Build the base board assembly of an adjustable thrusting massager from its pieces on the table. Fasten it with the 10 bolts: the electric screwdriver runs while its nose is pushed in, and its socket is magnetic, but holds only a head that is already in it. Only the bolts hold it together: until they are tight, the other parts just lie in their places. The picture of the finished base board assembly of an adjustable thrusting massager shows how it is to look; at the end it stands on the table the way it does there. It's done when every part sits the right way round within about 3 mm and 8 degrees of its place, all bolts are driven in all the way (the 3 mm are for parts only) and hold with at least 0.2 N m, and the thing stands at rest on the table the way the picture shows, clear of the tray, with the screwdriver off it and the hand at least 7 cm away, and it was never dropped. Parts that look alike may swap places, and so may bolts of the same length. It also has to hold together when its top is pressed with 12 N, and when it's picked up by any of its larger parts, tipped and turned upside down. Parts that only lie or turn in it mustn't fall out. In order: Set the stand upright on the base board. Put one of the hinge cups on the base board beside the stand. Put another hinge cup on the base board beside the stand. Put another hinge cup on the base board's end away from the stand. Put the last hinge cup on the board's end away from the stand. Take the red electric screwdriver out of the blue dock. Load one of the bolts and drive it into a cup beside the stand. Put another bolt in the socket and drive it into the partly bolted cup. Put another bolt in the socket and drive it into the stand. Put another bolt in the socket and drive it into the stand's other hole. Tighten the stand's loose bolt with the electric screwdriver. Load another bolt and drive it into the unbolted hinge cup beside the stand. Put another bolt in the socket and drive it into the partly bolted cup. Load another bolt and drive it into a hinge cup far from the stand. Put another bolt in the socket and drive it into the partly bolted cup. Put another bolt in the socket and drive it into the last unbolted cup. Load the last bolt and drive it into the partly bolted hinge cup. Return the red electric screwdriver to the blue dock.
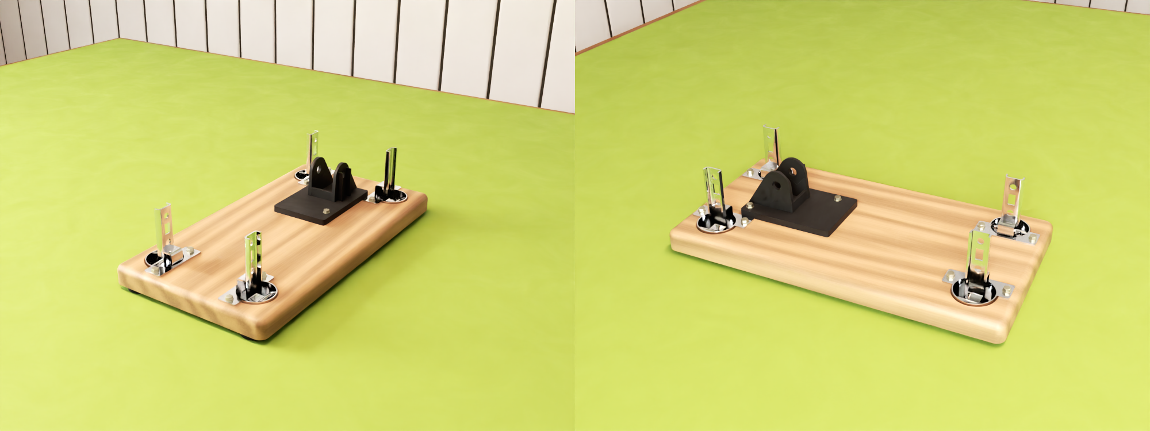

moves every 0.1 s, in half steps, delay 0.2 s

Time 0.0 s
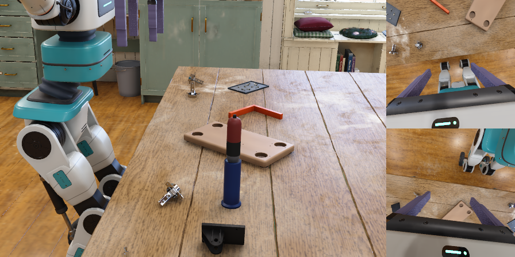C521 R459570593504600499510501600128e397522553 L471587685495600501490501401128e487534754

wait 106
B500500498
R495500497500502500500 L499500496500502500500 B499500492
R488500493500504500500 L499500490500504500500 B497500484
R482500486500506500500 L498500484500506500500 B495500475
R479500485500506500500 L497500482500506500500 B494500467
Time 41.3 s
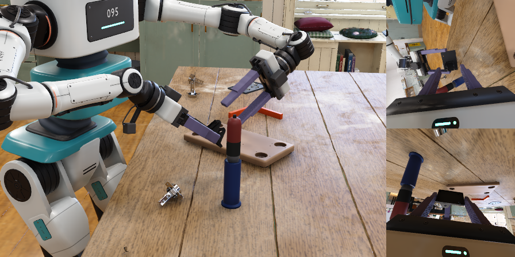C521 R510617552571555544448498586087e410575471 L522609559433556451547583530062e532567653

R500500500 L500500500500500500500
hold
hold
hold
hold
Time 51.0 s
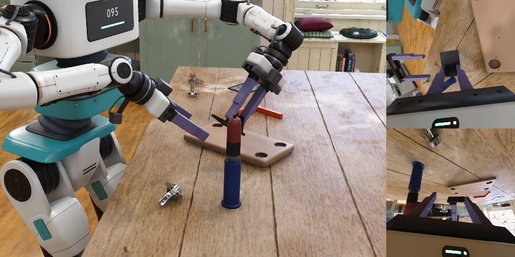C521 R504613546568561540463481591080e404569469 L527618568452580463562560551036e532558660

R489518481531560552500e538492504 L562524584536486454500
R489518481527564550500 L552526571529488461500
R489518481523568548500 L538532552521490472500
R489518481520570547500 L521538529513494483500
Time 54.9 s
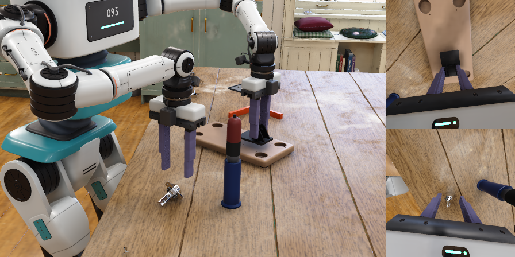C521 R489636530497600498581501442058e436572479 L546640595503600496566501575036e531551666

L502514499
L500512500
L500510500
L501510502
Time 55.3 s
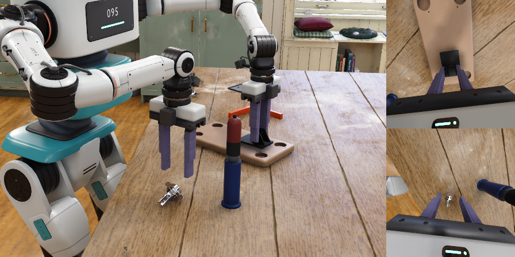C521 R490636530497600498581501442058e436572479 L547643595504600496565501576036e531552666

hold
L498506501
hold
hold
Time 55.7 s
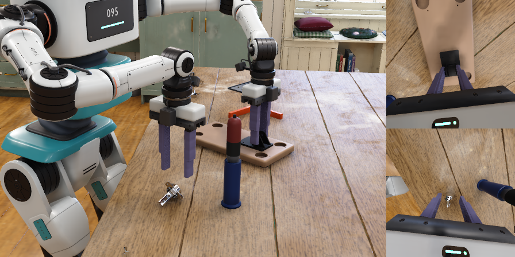C521 R489635530497600498581501442058e436572479 L547645595504600496565501576036e531553666

hold
hold
hold
hold
L498506501500500500515
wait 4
R500500500
hold
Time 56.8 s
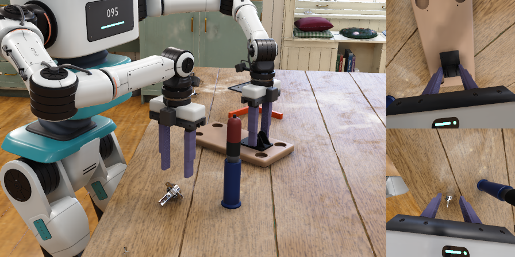C521 R490636530497600498581501442058e436572479 L547646595503600496565501576051e531554666

hold
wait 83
R500502500 L500498500
R500510500 L500494500
R498522501 L500486500
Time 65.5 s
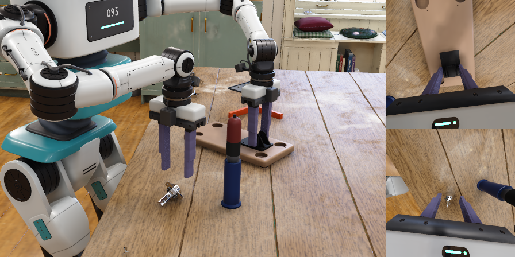C521 R490636530497600498581501442058e436572480 L547646595504600496565501576051e531553666

R498536504 L500476500
R500546503 L500468500e500478503
R500544503 L500466500
R498538501 L498468501
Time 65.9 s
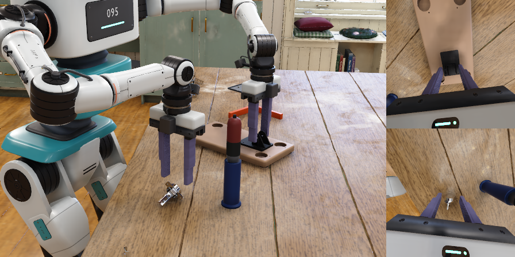C521 R489642530497600498581501442058e436575480 L547642595504600496565501576051e531552666

R498526501 L498476501
R501510502 L502482499
hold
L500498500
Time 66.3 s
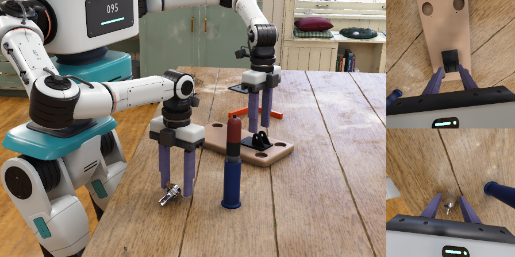C521 R489649530497600498581501442058e436577481 L547635595504600496565501576051e531548667

R499500498500500500460
R499500498500500500460
R500500500500500500460
hold
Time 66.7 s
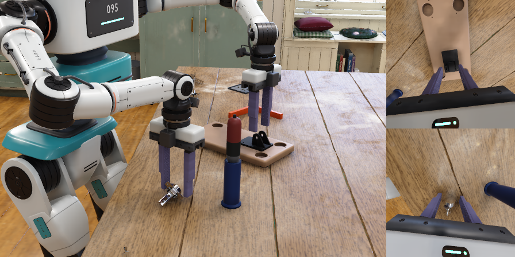C521 R489649530497600498581501442058e436577481 L547635595504600496565501576051e531548667

hold
R500500500500500500460
hold
hold
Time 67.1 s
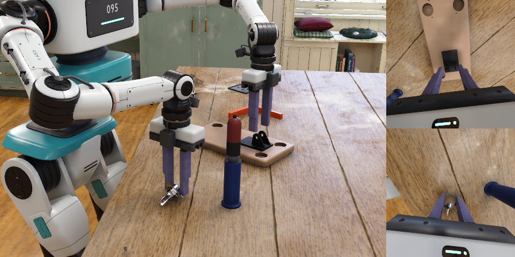C521 R489649530497600498581501442034e436577481 L547635595504600496565501576051e531548667

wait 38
R500498500 L500498500499504498494
R500490500 L499488496493512498500
R500478500 L496472491485524496500
R504464502503506500500 L492452486475544493504
R510450507506516501500 L489434481464560489500
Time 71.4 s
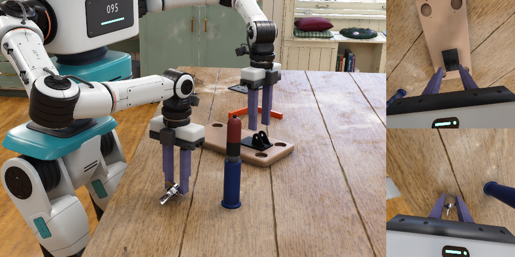C521 R489648530497600498581501442034e436577481 L546633594504600491570503571051e531547669

R523444518512536503500 L486424478460568482500
R535444527519554506500 L483420477458570476500
R547446530523566511500 L483416477457568472500
R552448534525574514500 L485416479458566466500
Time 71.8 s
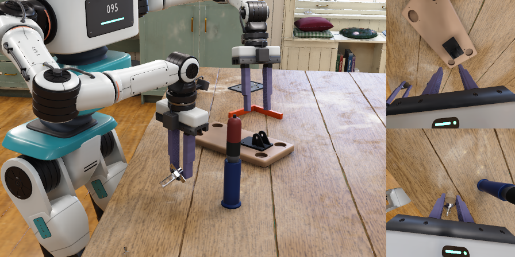C521 R493636533496600506568507427034e437574481 L543618591505593463595507530050e526547684

R553448535527576517500 L485416479460564460500
R553448535527574520500 L483420477460560455500
R552450534525574524500 L485430476462550456500
R554452532524572529500 L487444475470540463500
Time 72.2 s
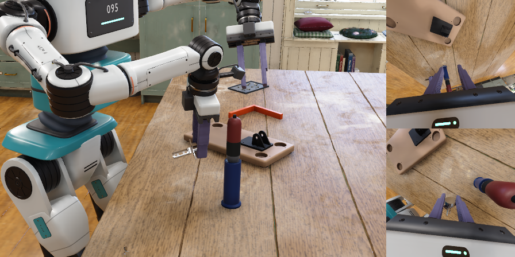C521 R504624542493596529516530406034e443573485 L540599587503575434596480481045e517549699

R554456532527570533500 L490474470479526475500e496500505
R552462534526568535500 L497502470489512488500
R551468535524566539500 L498512477
R552468534525564544500 L499512486
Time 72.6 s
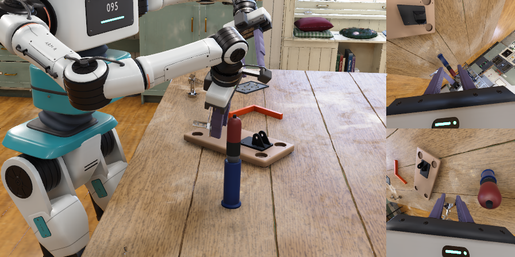C521 R517613550493586551457544421034e450571490 L538590581500559420581452465045e512551705

R554470532524562547500 L500506493500500500500
R555474531524560549500
R553478531522554551500
R547482527520546547500
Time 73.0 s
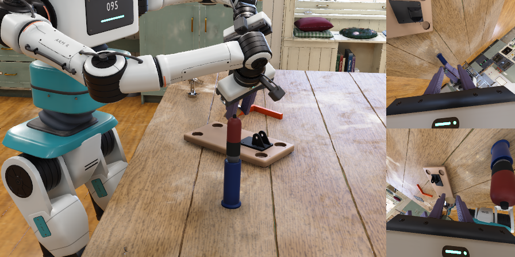C521 R530606557495572569413531461034e458569498 L538592578500559419580452465045e514551702

R534486519515534537500
R520490510508522521500
R510496503504510509500
R503500500
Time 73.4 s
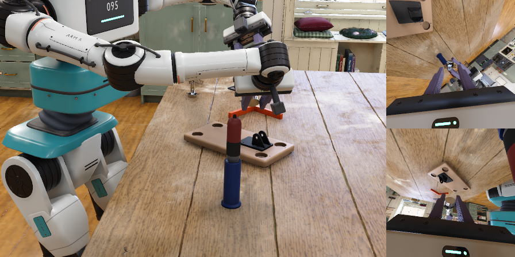C521 R540602562497560580400503493034e466567510 L538592579500559419580452465045e514551702

hold
hold
hold
hold
hold
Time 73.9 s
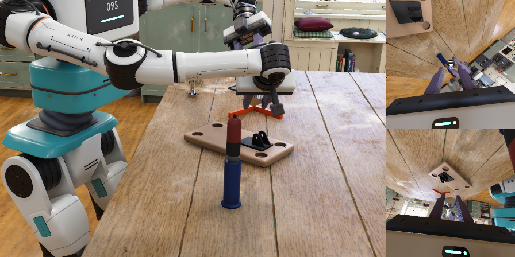C521 R541602562497559581400501496034e467566511 L538592578500559419580452465045e514551702

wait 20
L499502496500502497500
L499506488502502493500
L499514478503502490500
L499520468503504490500
L502522469502502493500
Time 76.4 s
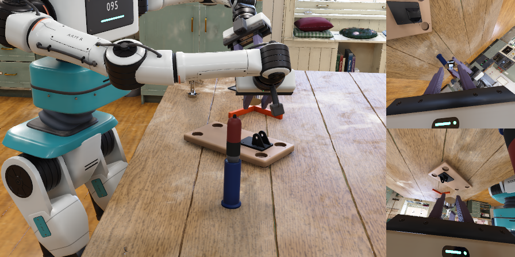C521 R541602562497559581400501496034e467566511 L538593577501560420578449463045e515551701

L503522473
L500516480502500499500
L501508487
L501504494
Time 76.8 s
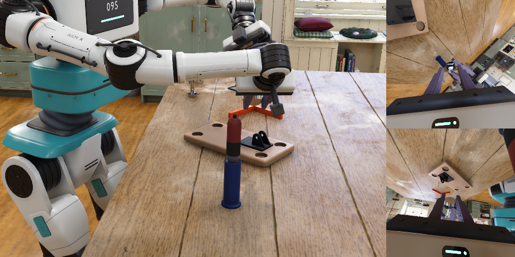C521 R541602562497559581400501496034e467566511 L538598570502561421575447461045e519552696

hold
hold
L500500500500500500460
L500500500500500500460
L500500500500500500460
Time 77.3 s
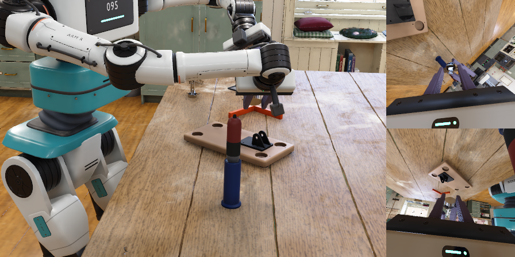C521 R541602562497559581400501496034e467566511 L538599569502561421575447461045e521552694

L500500500500500500468
hold
hold
hold
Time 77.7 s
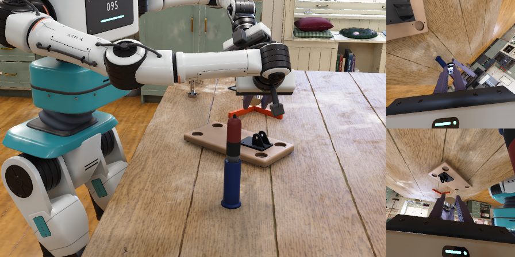C521 R541602562497559581400501496034e467566511 L538599569503561421575447461015e521552694

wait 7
R500500500500500500522
hold
hold
hold
hold
hold
hold
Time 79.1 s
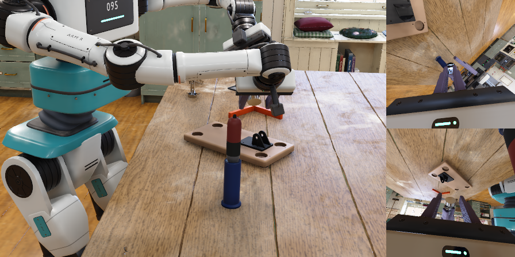C521 R541602562497559581400501496056e467566511 L538599569502561421575447461015e521552694

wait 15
R500498497 L500498503
R501492492 L500492510
R501482482 L504492519506500501500
R499472466498502501500 L514500532513500501500
R492468452495504504488 L526516543526502501500
R477468442492508509500 L541540552540502503500
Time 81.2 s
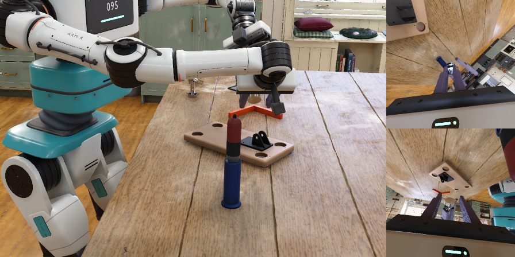C521 R541600560497559581400501496056e467565511 L538598571502563422575448460015e520552695

R463468433488512514500 L550556555550502503500
R450468425483516517500 L555560554554500502500e534476438
R446470423480518520500e454480437 L558560554557500503500
R443474420477520519500 L557562557557502503500e532484419
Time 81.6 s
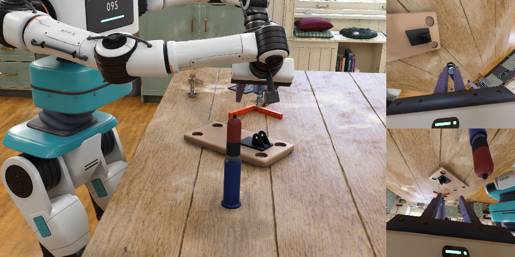C521 R537593547499564577400495503056e462561502 L547606583500581442575462446015e523549690

R447478418478522521500 L552562554551500502500
R445476416479522518500 L545554544544500500500
R443486416479522518500 L532552533534502499500
R444494414477524517500 L520544517519502499500
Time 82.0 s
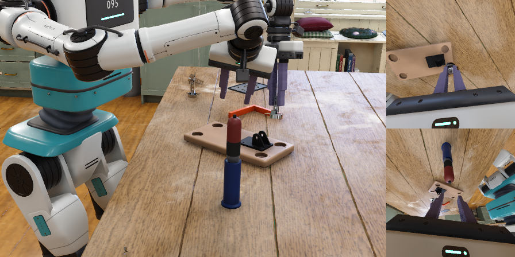C521 R525587529500576565404482521044e451555488 L559618595496598479576489436015e529546674

R441504414477524517500 L509538508507500500500
R439510414479524515500 L502526503
R441518414478526514500 L500514500
R443526416478526511500
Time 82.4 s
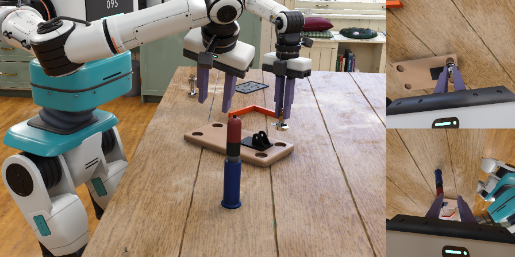C521 R512586510501586551413476542044e439551479 L564628600496600496575501434015e532548665

R444532417478526511500 L500502500
R447540418480526510500
R449548421482526509500 L500500500
R451552424480526507500
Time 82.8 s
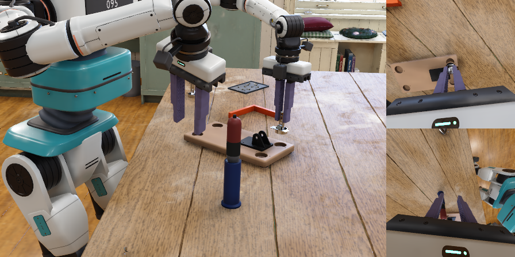C521 R499592491502593536426478563044e425550472 L564630601496600496575501434015e532549665

R451554427479524505500
R451558430481524504500
R453558430482524503500
R453560430482524503500 L500500500502500499500
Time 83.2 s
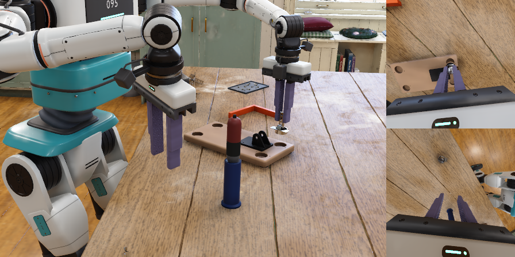C521 R488603473503598521441485580044e413553469 L564630601496600496575501434015e532549665

R457562435484522502500
R462558441486520501500
R470554455487516499500
R481550474493510500500
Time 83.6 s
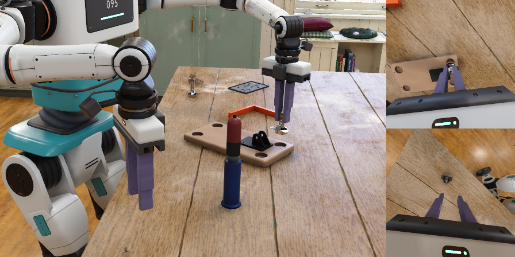C521 R478617458503600507458495590044e402556468 L564630601496600497575501434015e532549665

R493542488496504501500
R502528496
R501516502
hold
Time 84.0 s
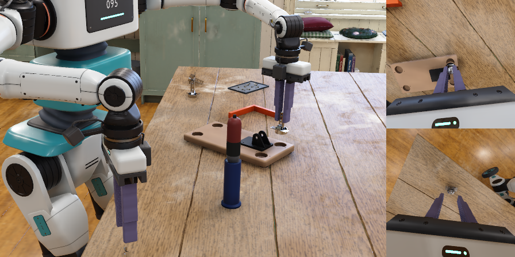C521 R473628451503600501465501594044e398558468 L564630601496600497575501434015e532549665

R500500500
hold
hold
hold
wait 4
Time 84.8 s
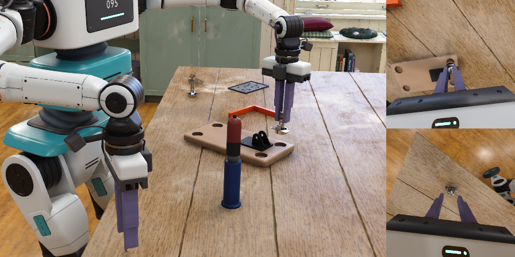C521 R474630451503600500465501594044e398559468 L564630601496600497575501434015e532549665

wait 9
L501502502497500502500
L501506502494500505500
L502516503490498510500
L503522508485498513500
L504526509483498515500
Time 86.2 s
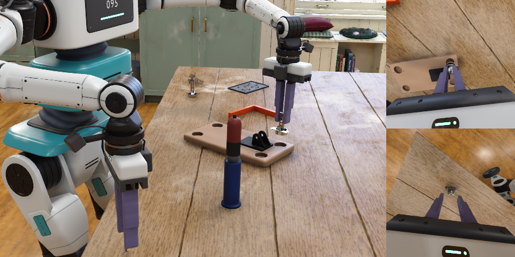C521 R474630451503600500465501594044e398559468 L564631601493600493575501434015e531550666

L503524508482498513500
L502520506486500511500
L502512503490500507500
L501510502496500505500
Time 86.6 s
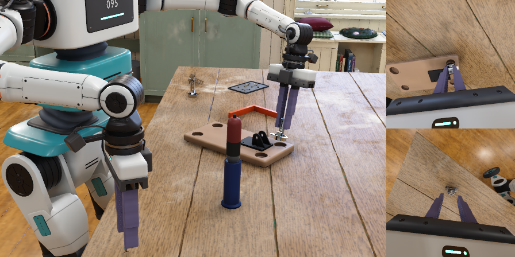C521 R474630451503600500465501594044e398559468 L564637602483597481576501435015e530555670

L500510500
L501510502
L502508503
L501506502502500496500
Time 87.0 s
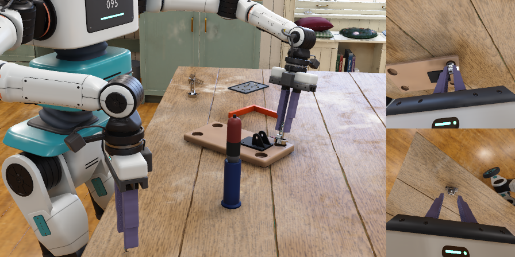C521 R474630451503600500465501594044e398559468 L565639603480595478576501435015e530557670

L500504500507500492500
L497502500513500491500
L497502500516500488500
L496504498516500488500
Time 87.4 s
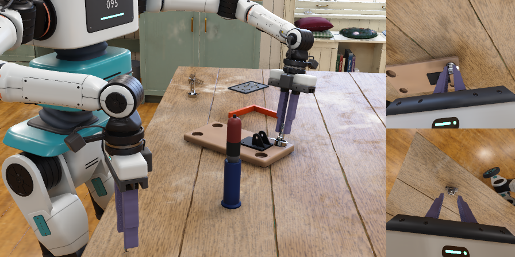C521 R474630451503600500465501594044e398559468 L565640603484597482576500435015e530557670

L496504498516500488500
L499506498514500489500
L499506498510500490500
L497506500507500492500
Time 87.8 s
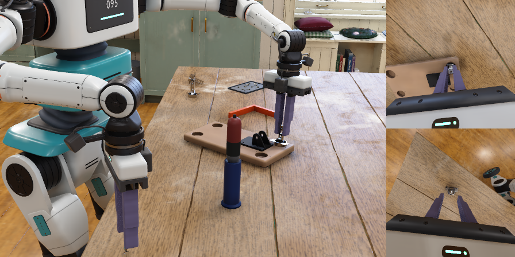C521 R474630451503600500465501594044e398559468 L564641602493600493576501435015e531555666

L498508501503500498500
L500508503
L498506501
L498504501
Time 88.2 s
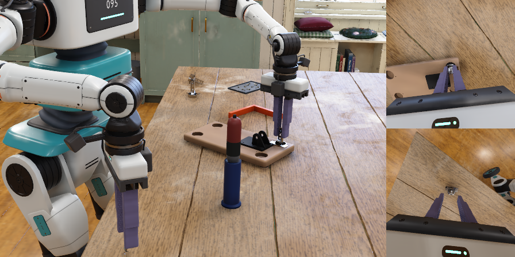C521 R474630451503600500465501594044e398559468 L564642602497600497576500435015e532555664

hold
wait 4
L498502501501500502515
hold
hold
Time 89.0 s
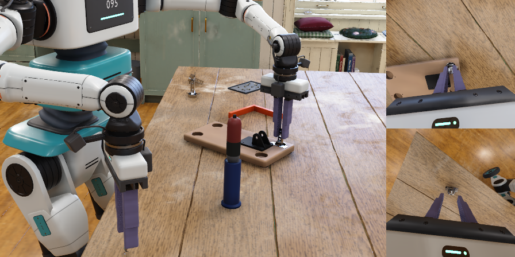C521 R474630451503600500465501594044e398559468 L564642602497600497576500435015e532555664

hold
hold
hold
hold
